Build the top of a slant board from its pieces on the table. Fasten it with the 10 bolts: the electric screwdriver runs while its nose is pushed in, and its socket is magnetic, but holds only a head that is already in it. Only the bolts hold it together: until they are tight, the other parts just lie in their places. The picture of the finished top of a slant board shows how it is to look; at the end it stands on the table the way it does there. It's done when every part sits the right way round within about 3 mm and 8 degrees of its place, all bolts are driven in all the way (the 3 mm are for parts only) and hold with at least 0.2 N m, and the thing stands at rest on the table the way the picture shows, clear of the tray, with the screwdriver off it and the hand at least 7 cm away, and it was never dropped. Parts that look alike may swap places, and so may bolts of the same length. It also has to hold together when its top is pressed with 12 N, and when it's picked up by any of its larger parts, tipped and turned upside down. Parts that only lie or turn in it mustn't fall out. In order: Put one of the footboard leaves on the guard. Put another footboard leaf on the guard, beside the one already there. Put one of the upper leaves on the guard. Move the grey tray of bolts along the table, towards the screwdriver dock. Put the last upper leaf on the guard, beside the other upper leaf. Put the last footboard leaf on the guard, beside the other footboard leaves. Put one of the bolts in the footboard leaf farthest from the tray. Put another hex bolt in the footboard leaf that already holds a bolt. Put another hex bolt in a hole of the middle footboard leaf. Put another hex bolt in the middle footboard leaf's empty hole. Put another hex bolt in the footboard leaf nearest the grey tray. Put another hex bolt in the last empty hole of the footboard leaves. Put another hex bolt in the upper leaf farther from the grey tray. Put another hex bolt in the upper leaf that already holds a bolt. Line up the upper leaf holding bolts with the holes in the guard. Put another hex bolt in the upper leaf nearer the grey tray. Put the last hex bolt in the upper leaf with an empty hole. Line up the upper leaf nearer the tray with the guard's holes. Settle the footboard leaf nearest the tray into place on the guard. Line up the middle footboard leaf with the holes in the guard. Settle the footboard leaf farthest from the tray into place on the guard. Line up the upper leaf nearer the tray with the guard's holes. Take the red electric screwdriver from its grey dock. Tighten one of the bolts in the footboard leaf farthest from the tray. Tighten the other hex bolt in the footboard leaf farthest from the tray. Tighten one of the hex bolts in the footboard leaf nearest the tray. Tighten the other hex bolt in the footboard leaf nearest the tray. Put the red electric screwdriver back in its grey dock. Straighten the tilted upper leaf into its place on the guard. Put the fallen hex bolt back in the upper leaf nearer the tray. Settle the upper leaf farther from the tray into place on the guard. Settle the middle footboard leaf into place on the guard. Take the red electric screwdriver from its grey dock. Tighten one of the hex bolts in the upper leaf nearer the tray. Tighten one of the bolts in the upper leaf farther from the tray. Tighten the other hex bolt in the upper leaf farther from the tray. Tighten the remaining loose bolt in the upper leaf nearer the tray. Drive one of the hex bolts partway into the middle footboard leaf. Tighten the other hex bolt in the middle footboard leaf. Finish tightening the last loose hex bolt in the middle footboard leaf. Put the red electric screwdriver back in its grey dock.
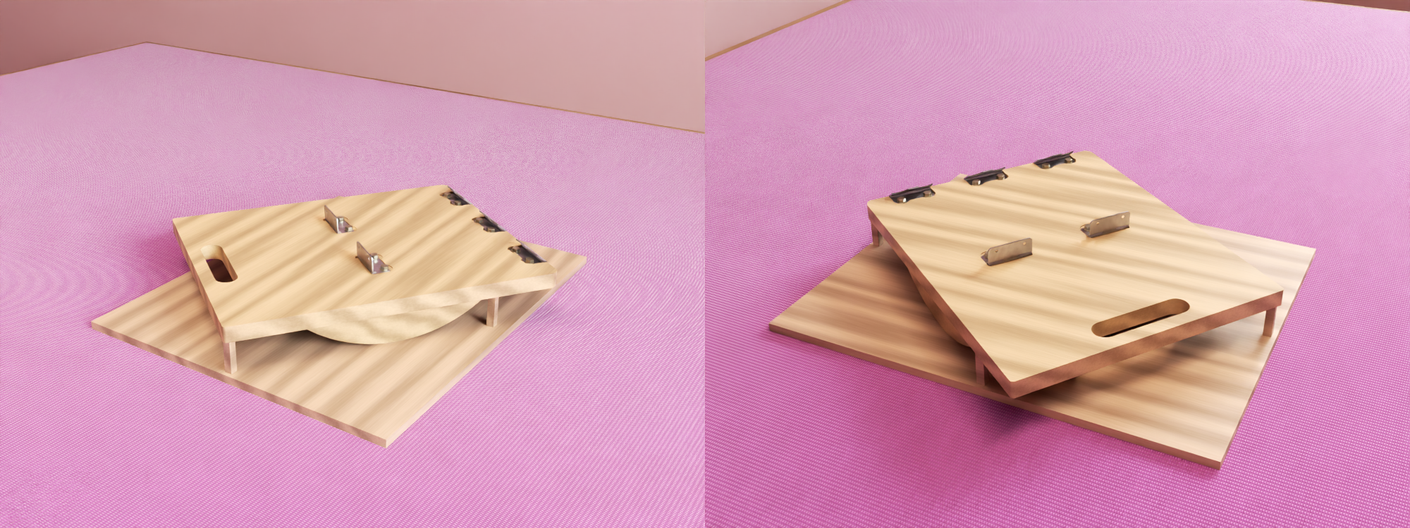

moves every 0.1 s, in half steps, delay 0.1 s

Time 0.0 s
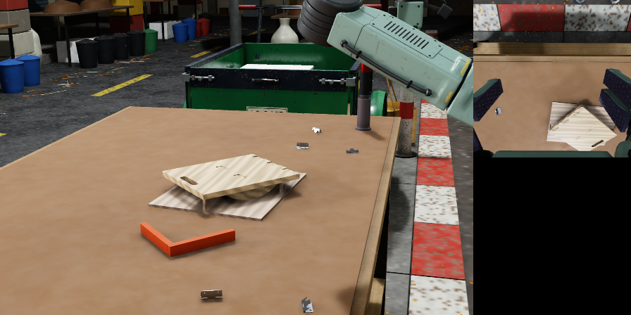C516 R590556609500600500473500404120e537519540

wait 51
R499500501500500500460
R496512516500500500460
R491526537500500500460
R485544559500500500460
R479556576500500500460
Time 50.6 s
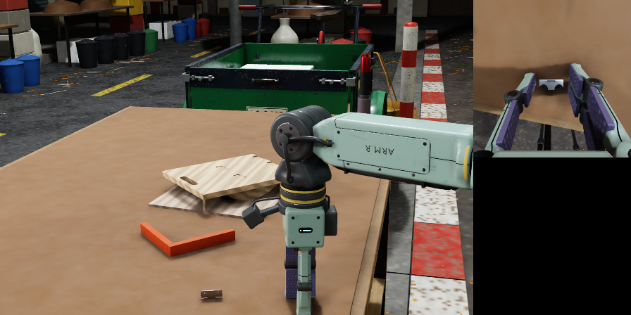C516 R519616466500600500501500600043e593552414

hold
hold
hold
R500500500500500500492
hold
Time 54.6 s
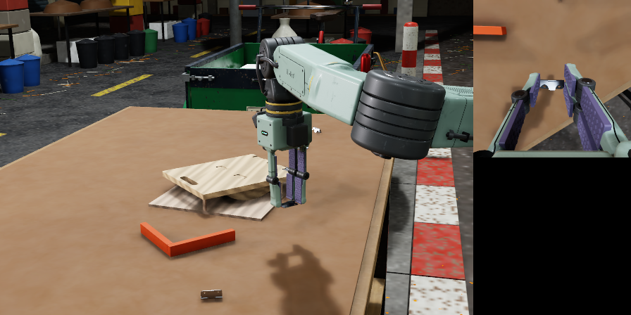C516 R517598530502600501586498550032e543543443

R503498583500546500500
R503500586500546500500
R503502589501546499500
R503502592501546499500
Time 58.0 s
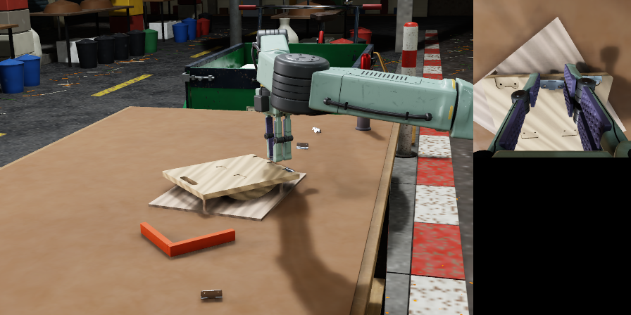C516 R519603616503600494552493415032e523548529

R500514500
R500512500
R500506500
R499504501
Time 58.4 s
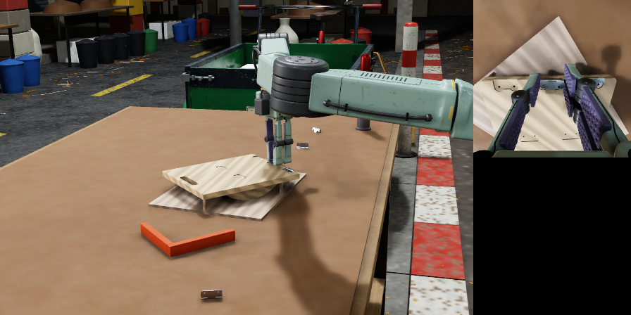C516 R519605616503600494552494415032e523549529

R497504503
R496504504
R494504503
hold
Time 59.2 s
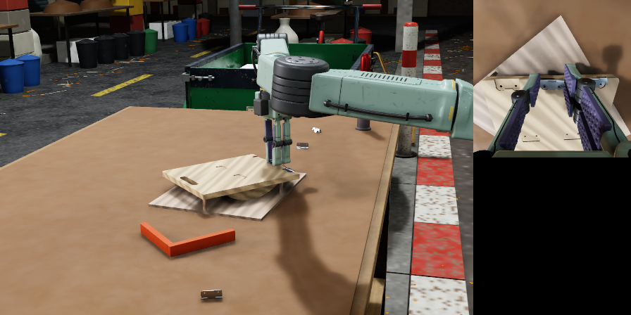C516 R518605616502600495552495415032e523549529

R497502500501500501500
R497502500504500501500
hold
R499502499503500503500
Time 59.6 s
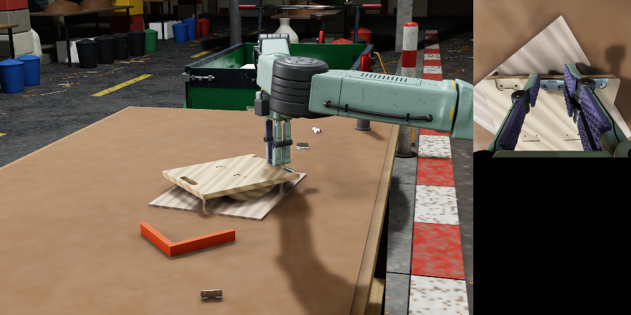C516 R518605616501600498552497415032e523549528

R499504499503500503500
R497504500503500503500
hold
hold
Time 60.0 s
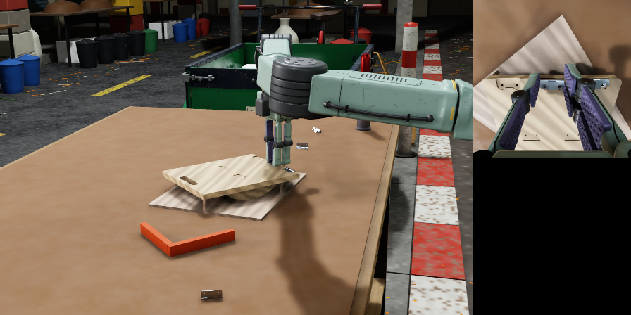C516 R518605616499600499552500414032e522549526

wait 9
R500502500499498499500
R503500500493496496500
R503500500492498494500
R503504500
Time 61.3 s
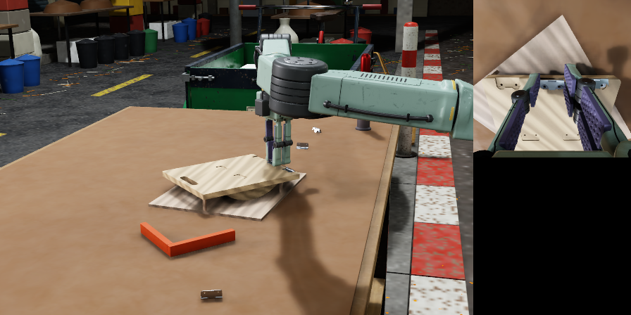C516 R518605616500600497553498415032e523549527

R501504501499498499500
R500504503499498499500
hold
R497504503
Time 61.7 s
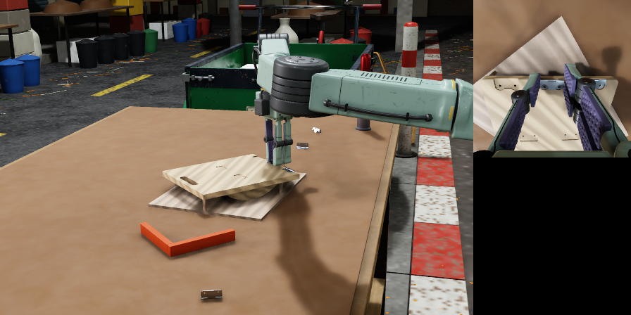C516 R518605616502600495554495416032e523549529

hold
hold
R497504503
R496504501
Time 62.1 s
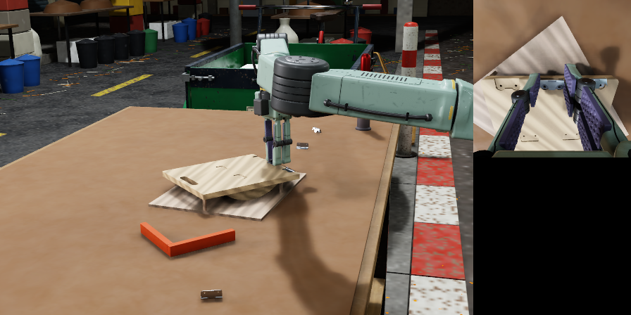C516 R518605616503600495554494416032e523549529

R496506501
R494506503
R496506501501500501500
R494506500
R494506500503500503500
R494506500503500503500
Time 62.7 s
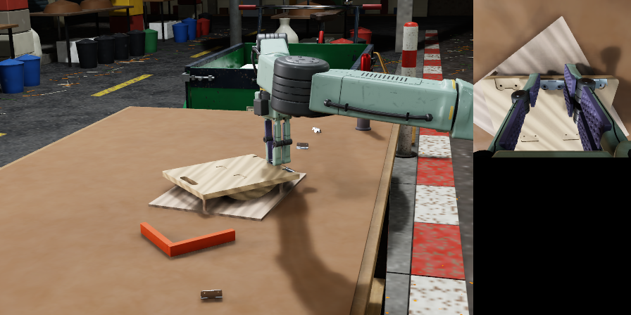C516 R518605616503600495553495416032e523549529

R494506500503500503500
R494506500503500503500
R494504500503500503500
R496504501503500503500
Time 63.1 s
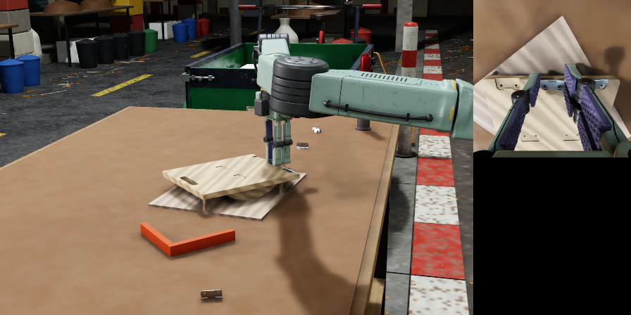C516 R518605616501600497553497415032e523549528

R494504500503498503500
R494504500506498503500
hold
R494502500501500501500
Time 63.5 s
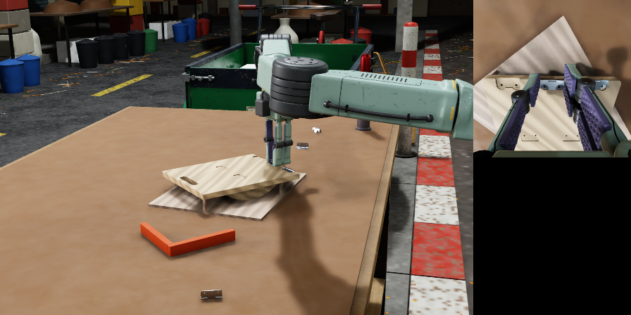C516 R518605616500600499554500416032e522549526

hold
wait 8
R497502500
R499502499501500501515
R499502499501500501510
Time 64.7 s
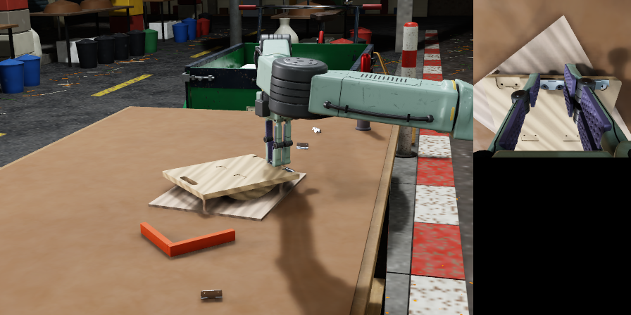C516 R518605616500600500554500416032e522549526

hold
hold
hold
R500498500
R500496500
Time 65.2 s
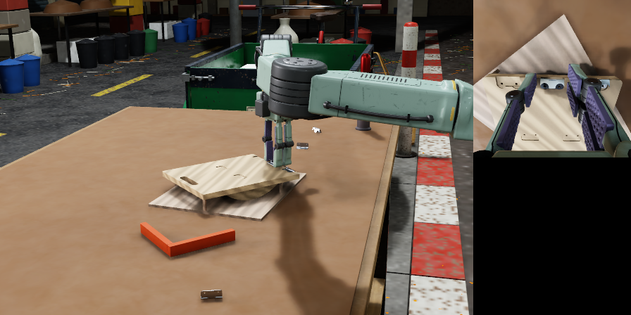C516 R518605616499600500554501416042e522549525

R500488500
R500482500500500500505
R500480500
R500482500
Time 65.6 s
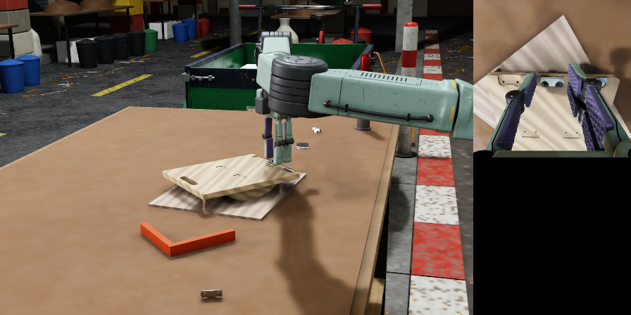C516 R518603616499600500554501416042e522548525

R500486500
R500490500500500500505
hold
hold
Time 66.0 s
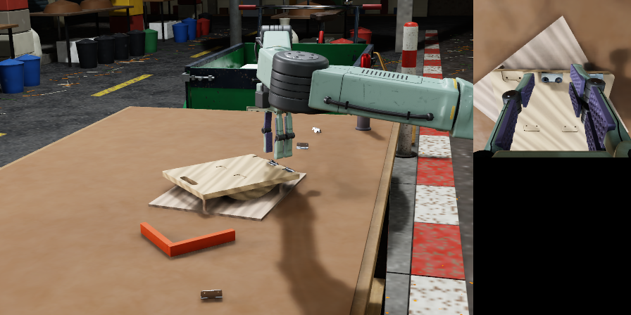C516 R518600616499600500554501416047e522547525

R500500500500500500497
hold
hold
hold
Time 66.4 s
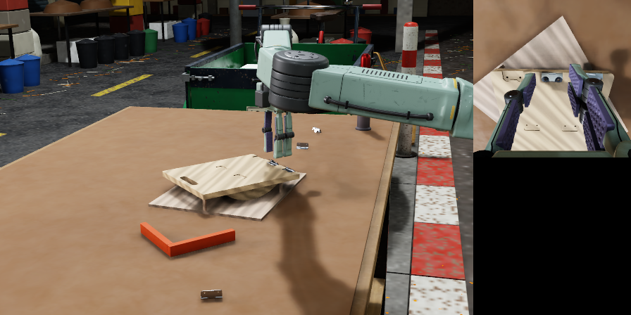C516 R518600616499600500554501416044e522546525

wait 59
R500502500500500500503
R499510499499502499500
R499520499499504499500
R499524499500502500495
R499522499
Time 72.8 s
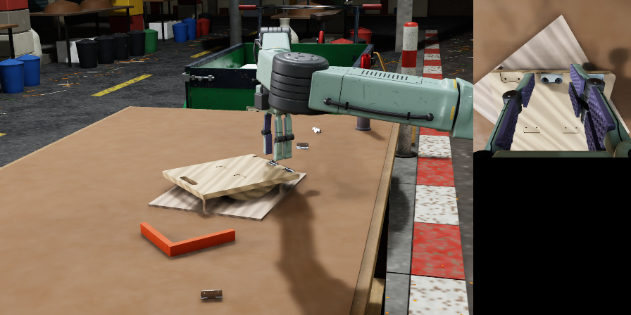C516 R518602615500600500552500415047e522548525

R500512497500500500500
hold
R500500500
R500500500500500500482
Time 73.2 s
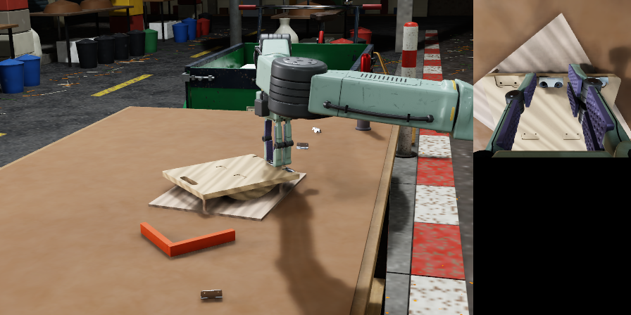C516 R518605615500600500552500415042e522549525

hold
R500500500
hold
hold
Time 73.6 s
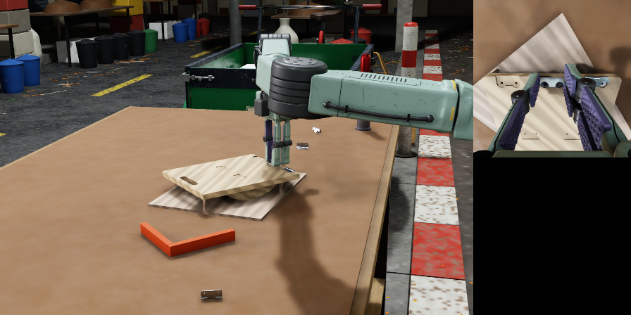C516 R518605615500600500552500415032e522549525

hold
R500500500500500500490
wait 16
R501498501
R504500501e500508503
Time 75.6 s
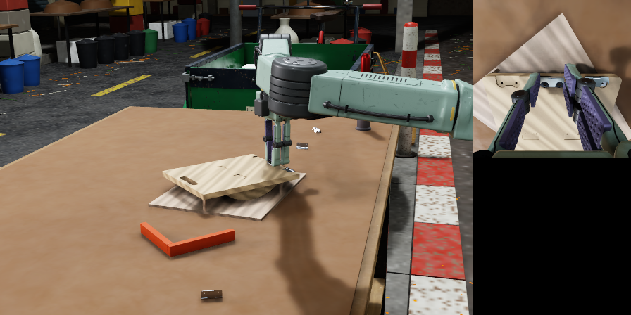C516 R518605615500600500552500415031e522549525

R504500501
R503502503
R503500503
R501502501
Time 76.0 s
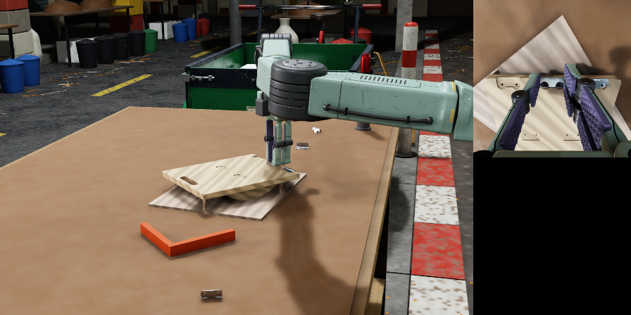C516 R518605616500600500552500415031e522550525

hold
R501502499
hold
hold
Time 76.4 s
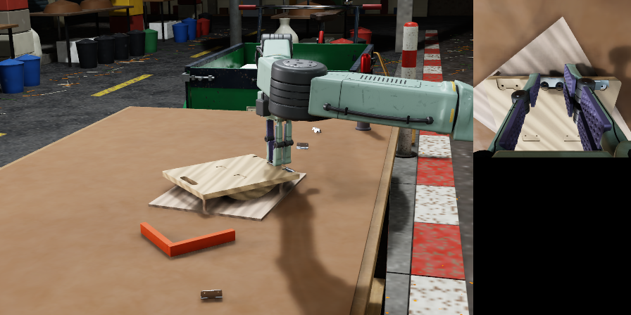C516 R519605616500600500552500415031e522550526

R500502500
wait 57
R500502500500500500514
R500502500500500500507
R500500500
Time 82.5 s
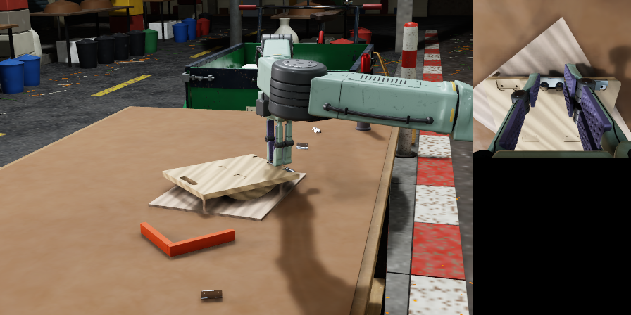C516 R519605616500600500552500415034e522550526

hold
R500498500500500500486
hold
hold
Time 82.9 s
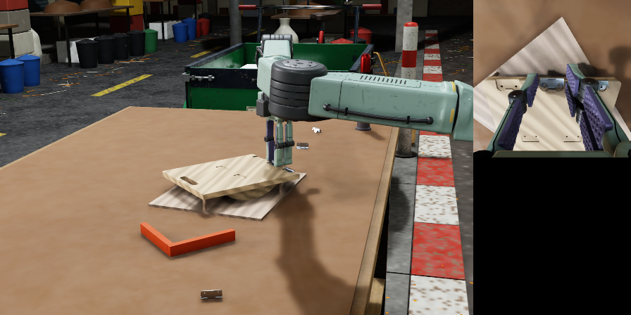C516 R519605616500600500552500415033e522550526

hold
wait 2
R500500500500500500490
hold
hold
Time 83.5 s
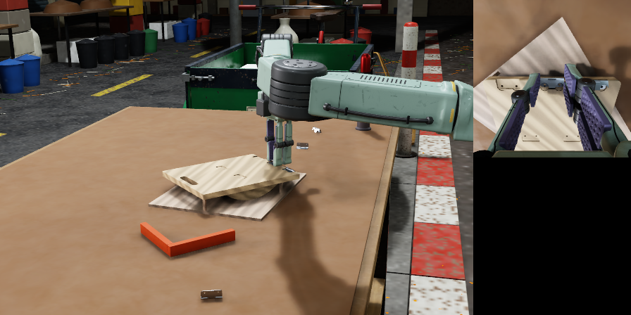C516 R519605616500600500552500415032e522550526

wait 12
R497500500
hold
R497500500
R499500499
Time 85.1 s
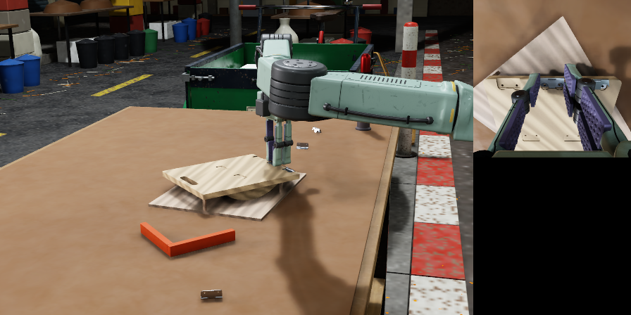C516 R518605616500600500552500415031e522550526

hold
hold
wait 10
R499500499
hold
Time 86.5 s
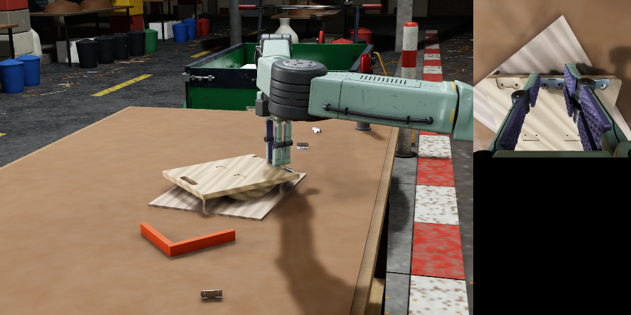C516 R518605616500600500552500415031e522550525

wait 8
R497500500
hold
hold
hold
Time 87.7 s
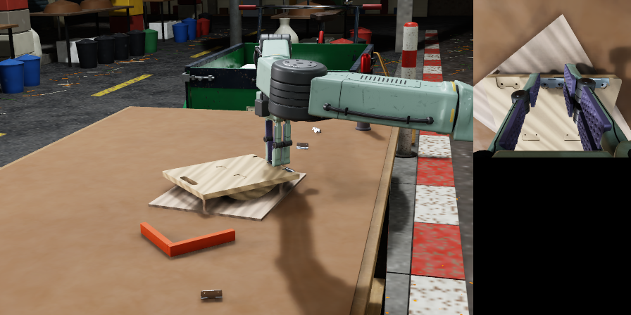C516 R518605616500600500552500415031e522550525

hold
hold
hold
hold
hold
hold
hold
R497500500
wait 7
R496500499500500500515
R496500499500500500510
hold
hold
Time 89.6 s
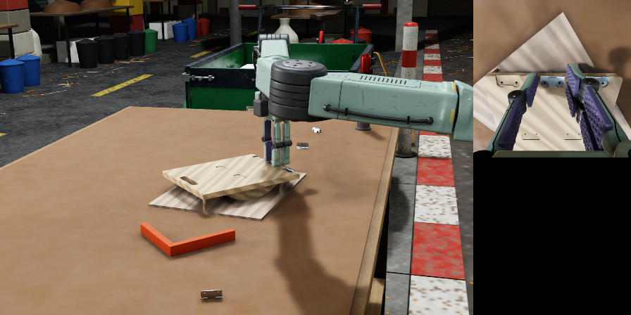C516 R517605615500600500552500415042e522550525

hold
hold
R501496499
R500490500
R500482500500500500505
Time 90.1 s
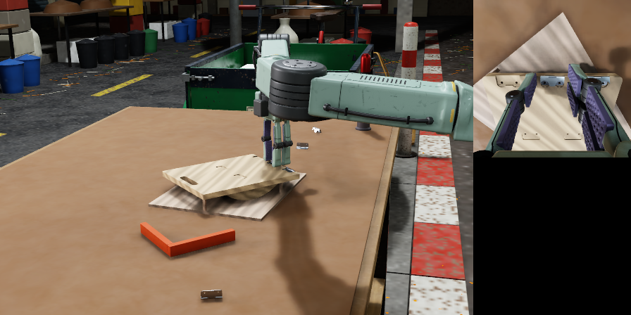C516 R517605615500600500552500415042e522550525

R501480501
R501480501
R499486501500500500497
R500490500
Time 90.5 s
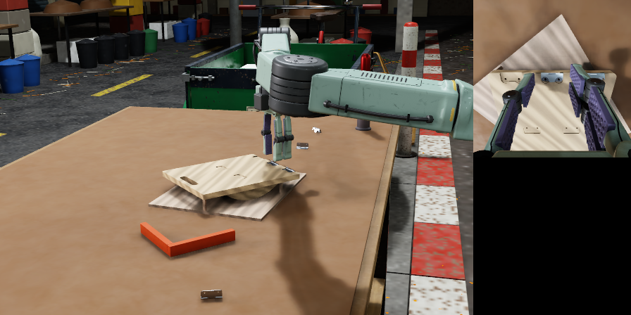C516 R518601615500600500552500415047e522548525

hold
hold
R500500500
hold
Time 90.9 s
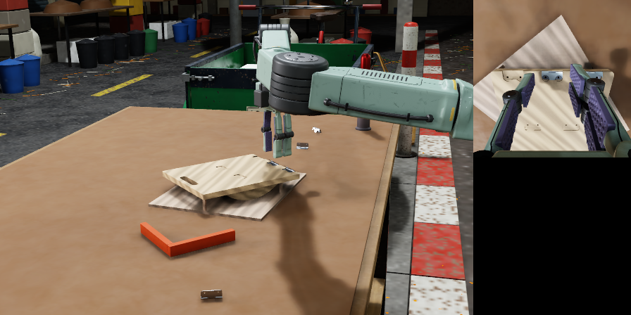C516 R518600615500600500552500415047e522547525

hold
hold
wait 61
R500500500500500500522
R497492491
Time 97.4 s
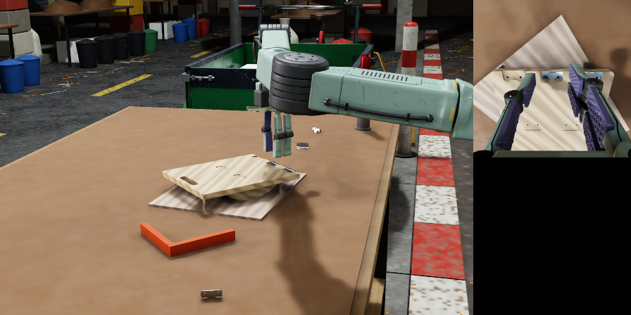C516 R518600615500600500552500415044e522547526

R496482479
R489478452500498500500
R483486422500496500500
R477492405500496500500
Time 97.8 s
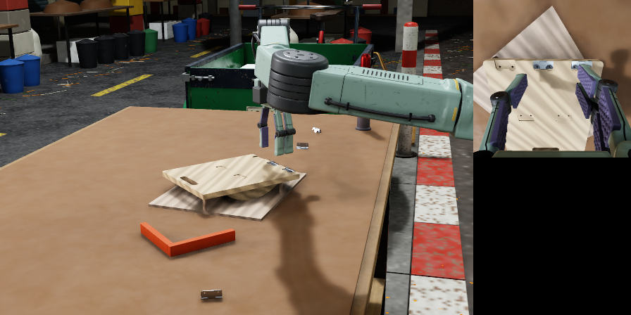C516 R516596608500600500553500415066e522546521

R476496401500496500500
R479496404500496500500
R479498401499496499500
R477498399499496499500
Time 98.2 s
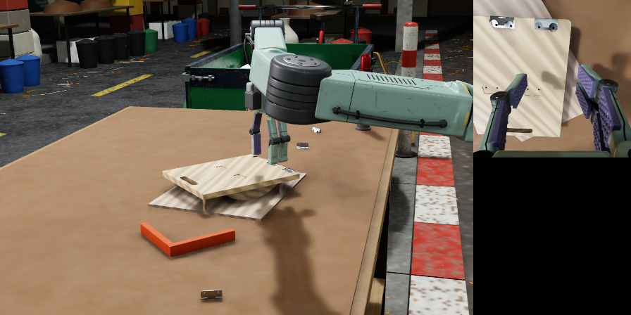C516 R511595588499600501555501417066e520545500

R476500401499494499500
R477502399
R483502399499496499500
R483502399499496499500e527514413
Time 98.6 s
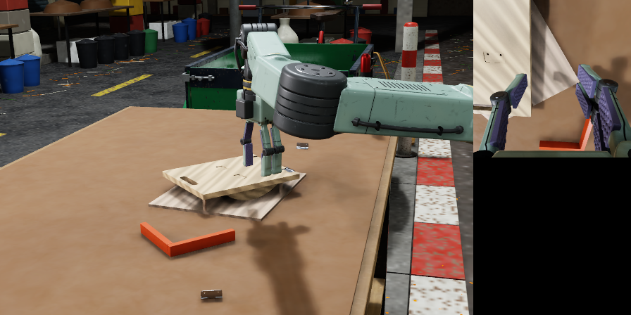C516 R507596567499600501558501419066e522546481

R479502401499494499500
R476502404
R479500404499496501500
R479500401499496501500
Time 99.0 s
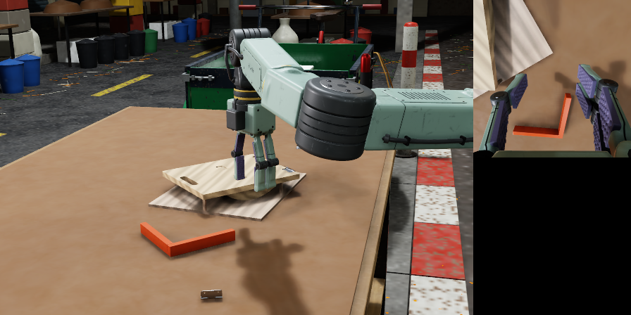C516 R502596546500600500561500420066e529548462

R477500396499496499500
R476500398499496499500e550488434
R474498399499494499500e555474438
R474498402500494500500
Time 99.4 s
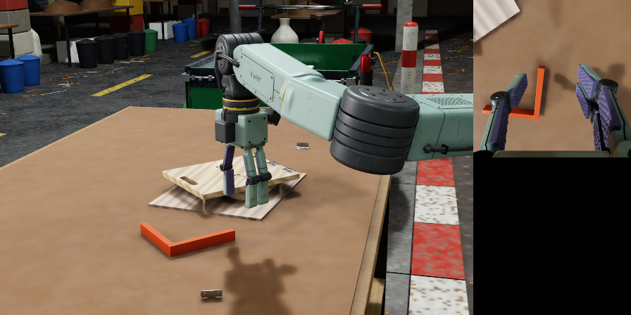C516 R497596524500600500563500422066e539549447

R476498401500496500500
R479500398500496500500
R483504397497496500500
R482504398497496500500
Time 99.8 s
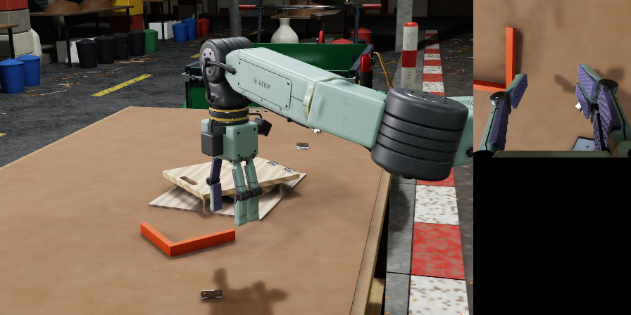C516 R493596503500600501566501425066e549547436

R480502402500496500500
R479502404500494500500
R479506406
R484518432
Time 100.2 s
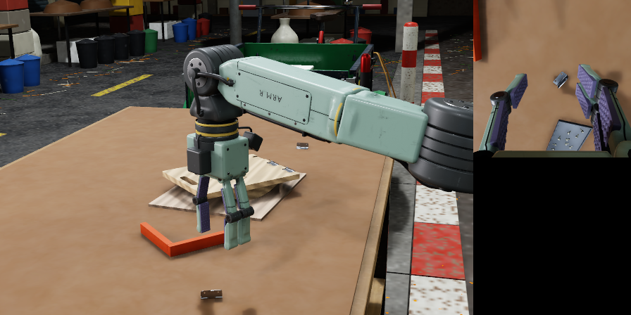C516 R488596482500600501568500427066e559549428

R491530462499498501500
R496528487
hold
hold
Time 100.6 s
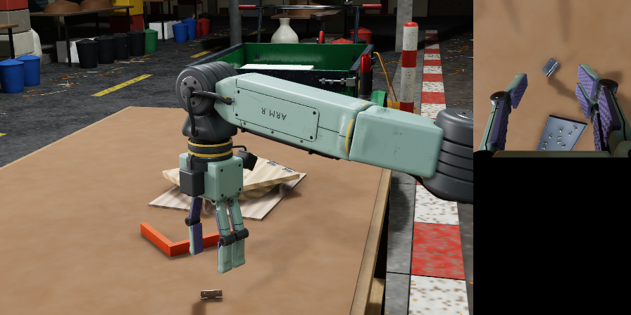C516 R487601475500600500569500428066e562552426

hold
hold
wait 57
R500500500500500500474
R493506496
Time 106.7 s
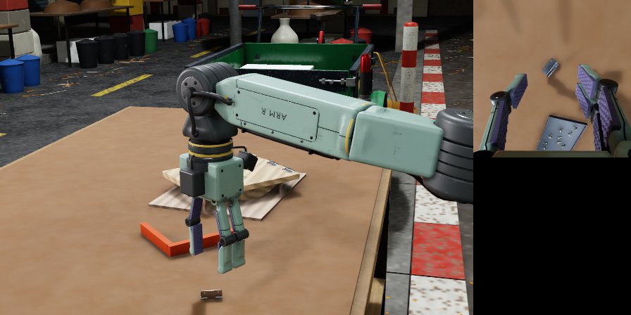C516 R487601475499600500569500428066e562552426

R485516490
R475530483
R466538477500498500500
R469538477
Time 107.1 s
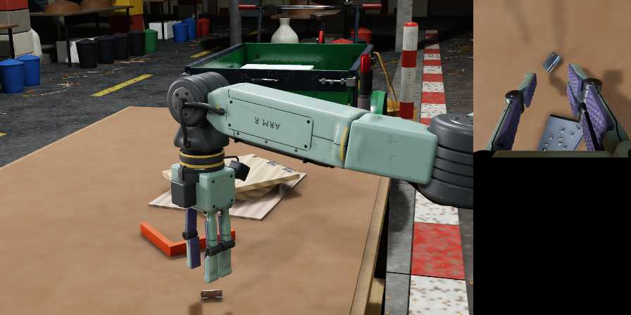C516 R483605472500600500569500428040e561553427

R475530483
R486518491
hold
hold
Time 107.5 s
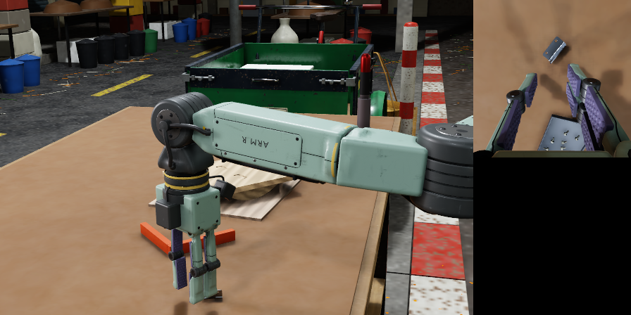C516 R478611469500600500570500428040e558556428

hold
hold
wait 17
R500500500500494500490
R501500501500476500500
